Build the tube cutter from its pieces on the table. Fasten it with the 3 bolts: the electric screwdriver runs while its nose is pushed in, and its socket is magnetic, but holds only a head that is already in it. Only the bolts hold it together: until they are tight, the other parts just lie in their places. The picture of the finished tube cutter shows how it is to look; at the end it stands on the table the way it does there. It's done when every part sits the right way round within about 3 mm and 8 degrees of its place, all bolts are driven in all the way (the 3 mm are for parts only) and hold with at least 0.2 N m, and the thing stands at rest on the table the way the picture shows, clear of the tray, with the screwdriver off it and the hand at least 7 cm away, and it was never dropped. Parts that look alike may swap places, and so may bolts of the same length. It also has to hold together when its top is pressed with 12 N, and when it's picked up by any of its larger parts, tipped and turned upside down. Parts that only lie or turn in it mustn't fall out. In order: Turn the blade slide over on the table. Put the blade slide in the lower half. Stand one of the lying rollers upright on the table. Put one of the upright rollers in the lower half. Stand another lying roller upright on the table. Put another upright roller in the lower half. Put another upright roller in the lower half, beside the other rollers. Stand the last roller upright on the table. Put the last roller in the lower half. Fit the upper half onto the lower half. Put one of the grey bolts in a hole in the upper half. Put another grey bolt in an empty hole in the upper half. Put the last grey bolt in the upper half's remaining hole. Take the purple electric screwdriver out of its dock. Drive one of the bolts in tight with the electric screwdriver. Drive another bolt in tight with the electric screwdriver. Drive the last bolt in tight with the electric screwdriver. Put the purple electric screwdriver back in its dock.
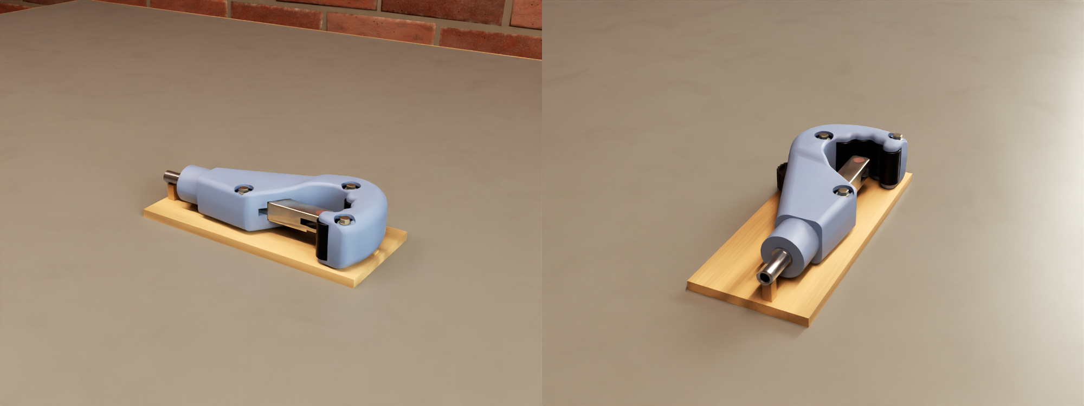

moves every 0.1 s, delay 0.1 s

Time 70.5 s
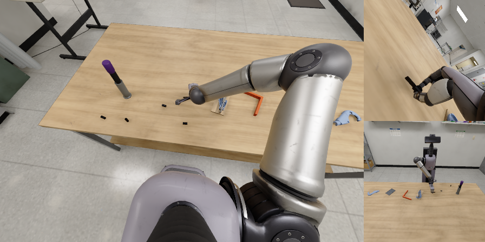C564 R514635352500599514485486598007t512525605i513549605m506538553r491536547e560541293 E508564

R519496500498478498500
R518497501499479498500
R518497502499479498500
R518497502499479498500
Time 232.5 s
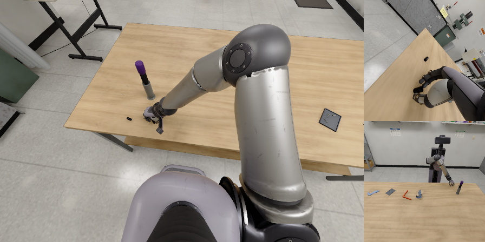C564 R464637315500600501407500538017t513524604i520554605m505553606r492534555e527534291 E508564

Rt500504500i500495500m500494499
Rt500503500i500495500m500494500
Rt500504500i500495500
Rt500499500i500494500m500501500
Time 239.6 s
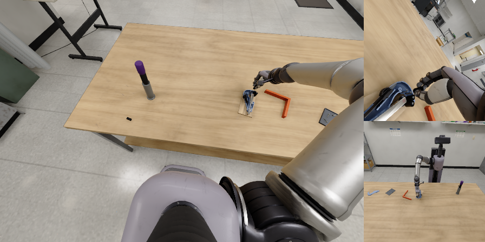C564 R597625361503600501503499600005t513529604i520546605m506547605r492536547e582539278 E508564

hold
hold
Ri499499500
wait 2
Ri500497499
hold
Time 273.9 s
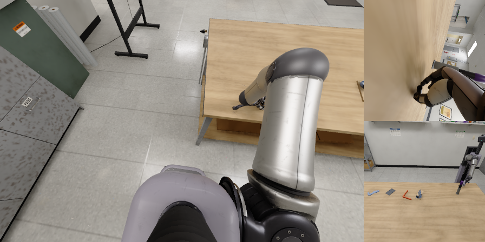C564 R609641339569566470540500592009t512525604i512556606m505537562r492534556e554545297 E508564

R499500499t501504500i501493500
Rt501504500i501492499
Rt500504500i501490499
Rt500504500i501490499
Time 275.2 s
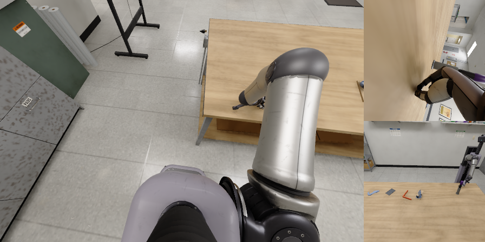C564 R609640339569566470540500592002t513529604i513550606m505537557r492534551e554545297 E508564

R500500498501500503500r500500498
R500499497503500506500m500500498r500501498
R500497497505500511500m500500498r500501498
R500495496506500515500r500501498
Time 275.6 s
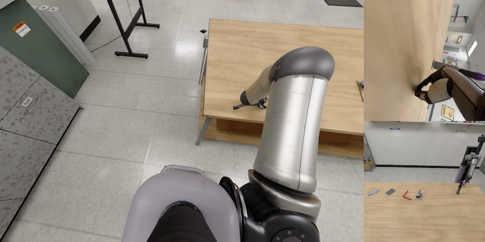C565 R609640339565571472540499592002t513529604i513550606m505537555r492535549e557543295 E508564

R501493496507500518500m500501498
R502492496508500519500r500501499
R503492497509500519500
R503493498509500519500
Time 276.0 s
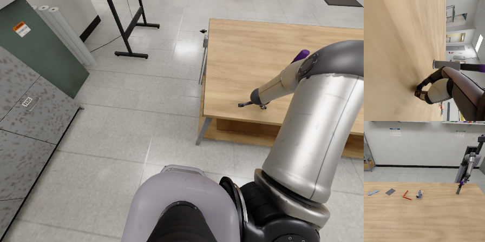C564 R609639338547586479540500592002t513529605i513549606m506538553r492536547e566537288 E508564

R503494498509500519500
R503494498509500520500
R503495497509500520500t501509497
R504495497509500521500
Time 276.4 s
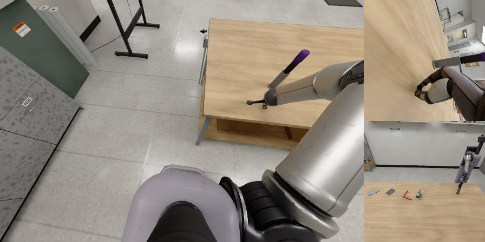C564 R609638338525596489540500592002t513529605i513549606m506538553r492536547e578535279 E508564

R504496497509500520500
R504496497509500519500
R505497498509500519500
R505498497509500520500
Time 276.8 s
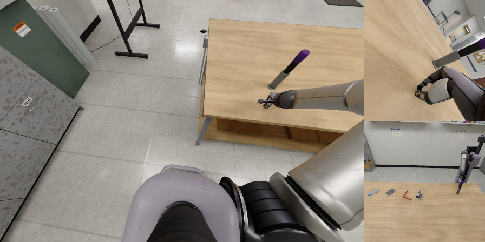C564 R610637338498600501540500592002t513529604i513549606m506538553r492536547e588536269 E508564

R505499497509500520500
R505499497509500520500
R505500497509500520500
R505500497509500520500
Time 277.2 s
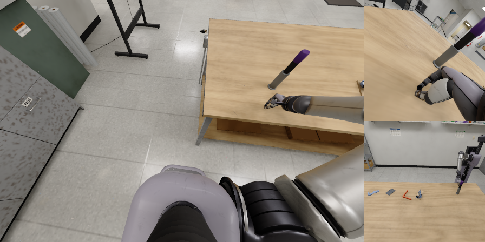C564 R611637337474596511540500592002t513529604i513549606m506538553r492536547e595541263 E508564

R505502497509500520500
R505502497509500520500t502509497
R504503497509500519500e511523494
R504503497509500519500i501490497
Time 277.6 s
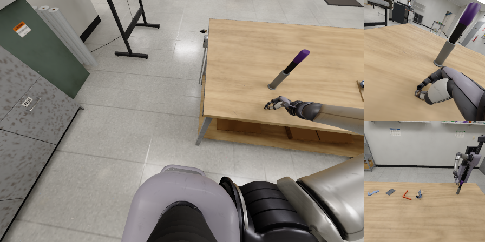C564 R612638336452585521540500592002t513529604i513549606m506538553r492536547e600549259 E508564

R503503498508500516500
R504502499506500514500
R503501499504500509500
R501500499
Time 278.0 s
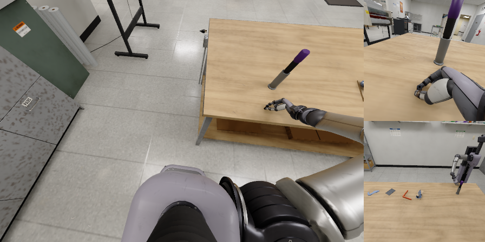C564 R613638336440575526540500592002t514529604i513549606m506538553r492536547e602555259 E508564

Rt500509498
hold
Rt500509497
Rt500510497
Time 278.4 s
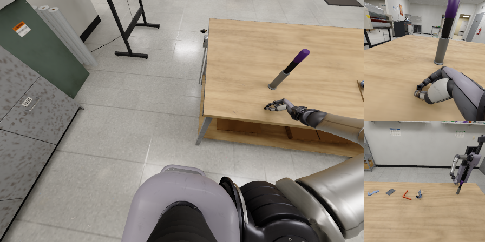C564 R613638336439574527540500592003t513529605i513549606m506538553r492536547e603556258 E508564

hold
hold
R499501500
hold
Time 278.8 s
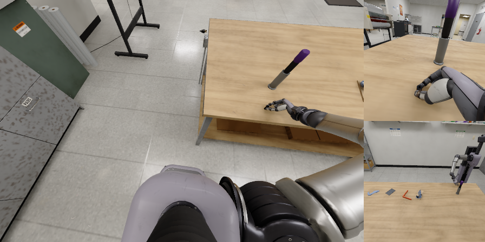C564 R613639336439574527540500592002t513529605i513549606m506538553r492536547e603556258 E508564

R499503500
R499499500
hold
hold
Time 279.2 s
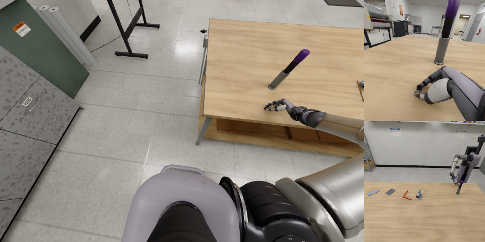C564 R613639336439574527540500592003t513529605i513549606m506538553r492536547e603556258 E508564

hold
hold
hold
Rt500509497i501491497
Rt500504499i501496499
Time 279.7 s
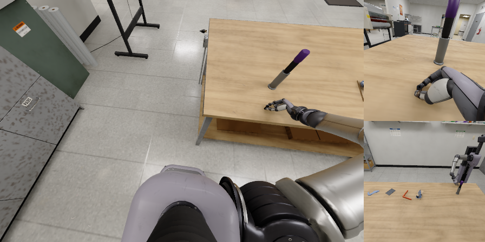C564 R613638336439574527540500592003t513528605i513549606m506538553r492536547e603556258 E508564

Rt500499500i500501500
Rt500498500i500502500
Rt500497500i499503500
Rt500496500i499504500
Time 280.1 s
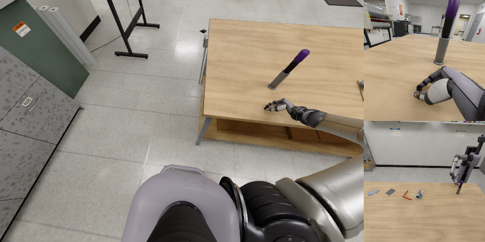C564 R613639336439575527540500592006t513526605i513551606m506538553r492536547e603556258 E508564

R500499500t500493500i499508500m500500502r500499503
Rt500496500i500506499m500499505r500499504
Rm500499504r500499504
Rm500499505r500499505
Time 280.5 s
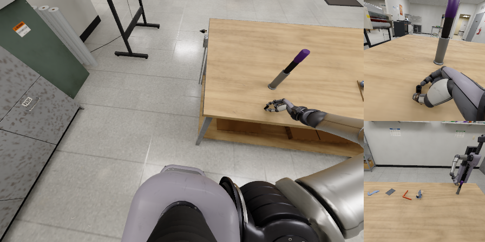C564 R613639336439574527540500592014t513521605i513558605m506537557r492535551e603556258 E508564

R499499499m500501503r500499504
Rm500501503r500499503
Ri500499500m500500502r500500502
Rm500500502r500500501
hold
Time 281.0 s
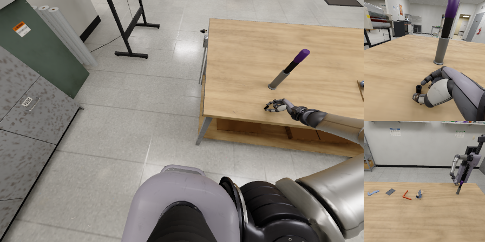C564 R613639336439575527540500592014t513521605i513558605m506537561r492534555e603556258 E508564

Rm500500501
hold
Rm500499501
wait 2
R500497499
R502495499500500499500
R504492498499500497500
R504490499496500492500
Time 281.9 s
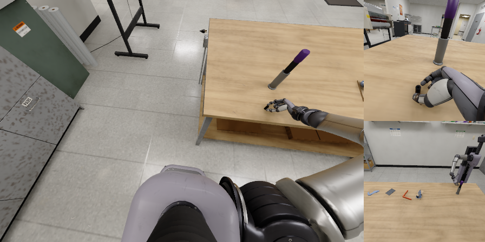C564 R614637336440575526540500592014t513521605i513558605m506536562r492534555e603555258 E508564

R503488500494500486500
R500488502491500479500
R498489503489500474500
R497490503487500471500
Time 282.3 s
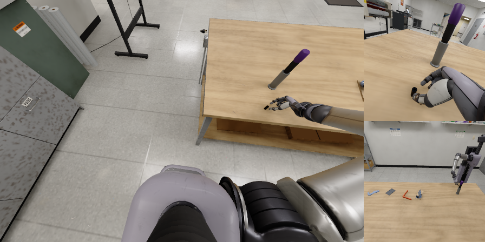C564 R615634336458589519540500592014t513521605i513558605m506536562r492534555e599545259 E508564

R497490503487500470500
R497491503488500472500
R496493502489500476500
R496495502492500482500
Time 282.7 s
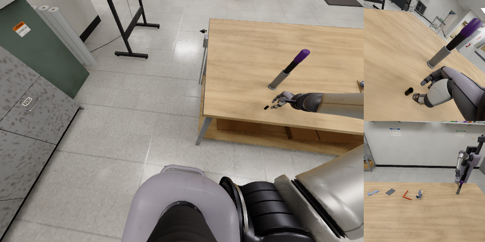C564 R616632337490599505540499592014t513521605i513558605m506536562r492534555e590535266 E508564

R497497501494500488500
R498498501
hold
R499499500500500499500
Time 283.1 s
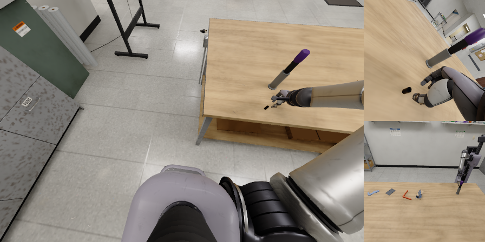C564 R616631337500600500540500592014t513521605i513558605m506536562r492534555e585532270 E508564

hold
hold
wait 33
R499498500
R499495499
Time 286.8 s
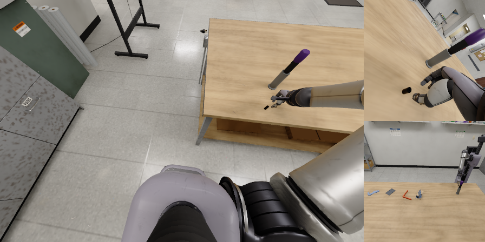C564 R616631337501600500540499592014t513521605i513558605m506536562r492534555e585532270 E508564

R500491499
R500486499
R500482500
R499478500
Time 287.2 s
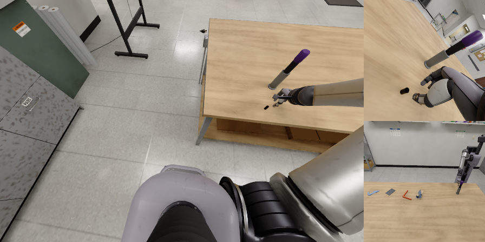C564 R616627337501600500540499592014t513521605i513558605m506536562r492534555e582530270 E508564

R498477499
R498480499
R498486499
hold
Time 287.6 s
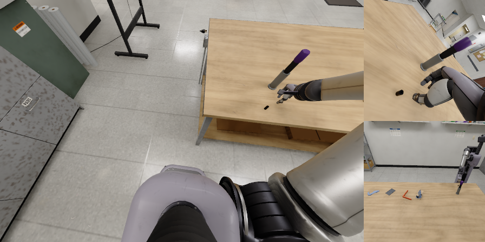C564 R616620337501600500540499592014t513521605i513558605m506536562r492534555e578525270 E508564

hold
R499499500
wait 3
Rt500499500i500501501
Rt500494501i500508502m499501507
Rt500483501i503519501m498510526
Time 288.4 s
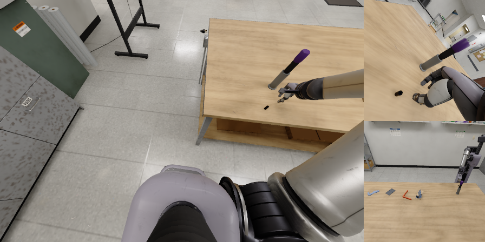C564 R616620337501600500540499592016t513520605i513560606m505536564r492534555e577525270 E508564

Rt500474500i506526499m497529540
Rt500475498i504521498m500545534
Ri505514497m501543517
Rm502527503
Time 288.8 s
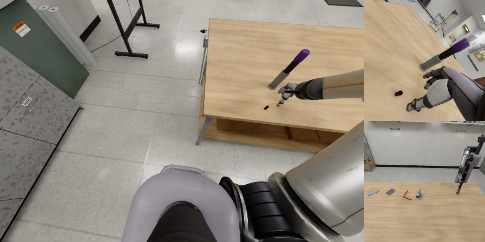C564 R616620337501600500540499592077t513493604i518587605m504577606r492534555e577525270 E508564

Rt500497499m501513499
hold
hold
B500498500
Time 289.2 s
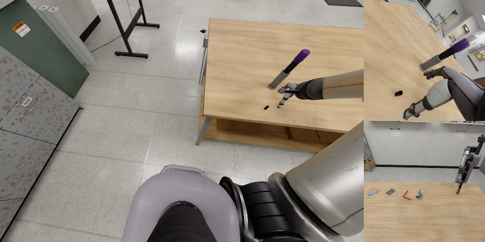C564 R616620337501600500540499592081t512490603i520588605m505589605r492534555e577525270 E508564

B502493500
B504486500
B507479499
B509471499
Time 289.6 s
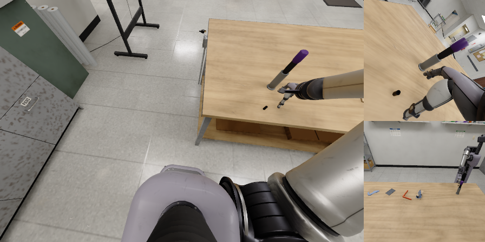C564 R616619337501600500540499592081t513490603i520588605m505589605r492534555e579525270 E508564

B511464499
B513457499
B515451499
B517446499
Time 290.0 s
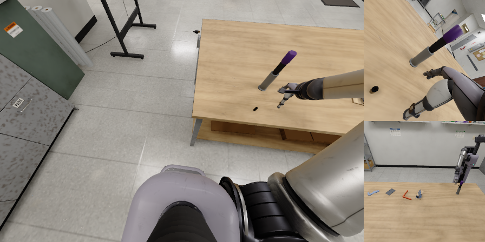C564 R616620337501600500540499592081t513490603i520588605m505589605r492534555e578525270 E508564

B518442499
B519438499
B520434498
B521431498
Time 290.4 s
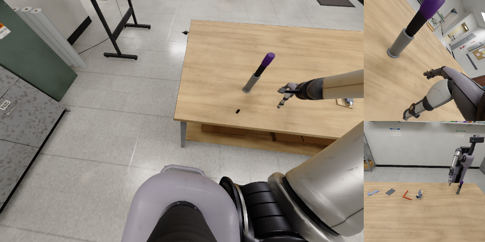C564 R616620337501600500540499592081t512490603i520588605m505589605r492534555e577525270 E508564

B521430498
B521429499
B521429499
B521429498
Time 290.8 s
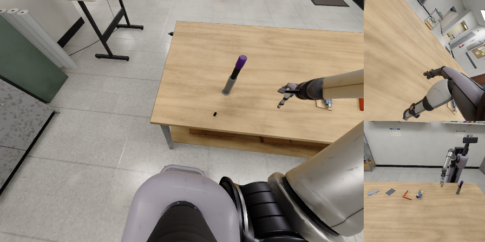C564 R616620337501600500540499592081t512490603i520588605m505590605r492534555e577525270 E508564

B521431498
B521434499
B520437499
B518441498
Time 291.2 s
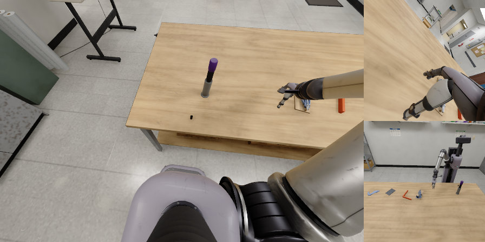C565 R616620337501600500540500592081t512490603i520588605m505590605r492534555e577525270 E508564

B516446498
B515451499
B513457499
B511464499
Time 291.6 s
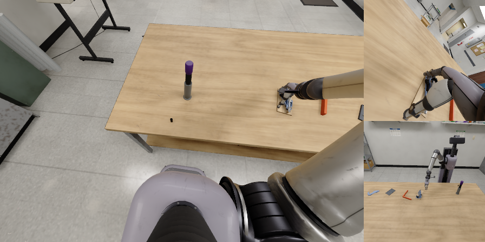C564 R616620337501600500540499592081t512490603i520588605m505590605r492534555e579525271 E508564

B509471500
B507477500
B504485500
B502493500
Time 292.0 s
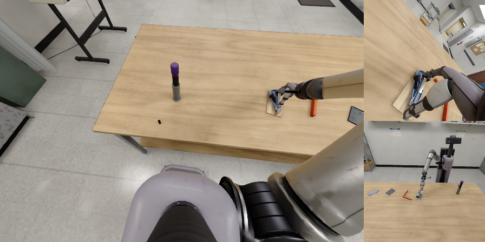C565 R615620337501600500540500592081t512490603i520588605m505590605r492534555e576525270 E508564

hold
hold
hold
hold
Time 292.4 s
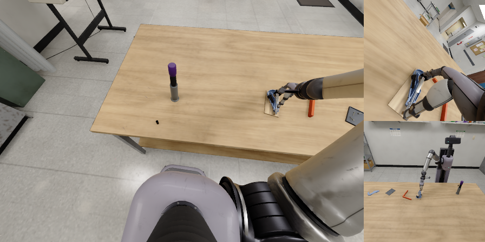C564 R616619337501600500540499592081t513490603i520588605m505590605r492534555e577525270 E508564

hold
hold
hold
hold
hold
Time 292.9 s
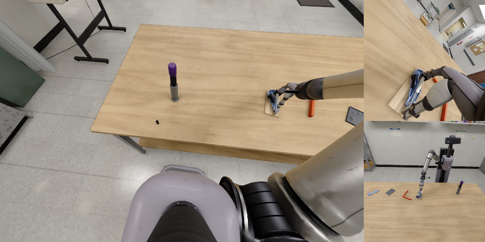C564 R616620337501600500540499592081t513490603i520588605m505590605r492534555e577525270 E508564

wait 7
Rt500503501i500498500m500496500
R495499499500499500500
R490500499500497500500t500507501i500497500m500496500
R478500498500494500500t500514500i500492499m500490500
R466501496500490500500t500513500m500487500
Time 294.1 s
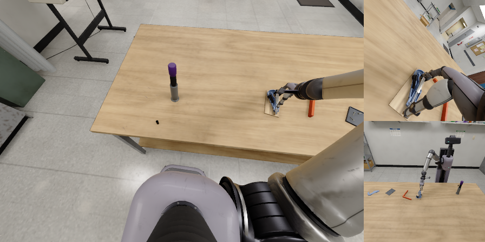C564 R613620337501600500537500593072t513498605i520581607m505583605r492534555e577524269 E508564

R454501494500486500500t500511500m501487501
R447501492500484500500t500513500i500492499m501488500
R442501492500482500500t500513500i500488500m500488500
R438501493500481500500t500512500i500487500m500488500
